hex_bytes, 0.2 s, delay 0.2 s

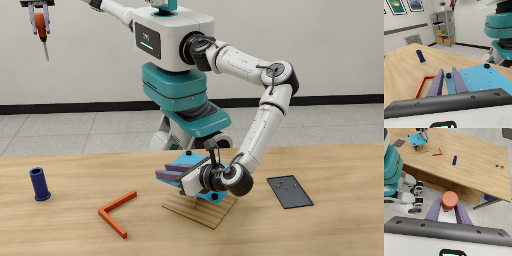R -609 369 1440, 19 77 -61, -95 0 -30, 37. L -77 606 814, -71 36 61, 65 0 76, 28. Base. Camera 1503, 0 50 87, 100 0 0

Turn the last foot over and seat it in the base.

800800800800800800C868C27FC7BC800800800C8B800800800
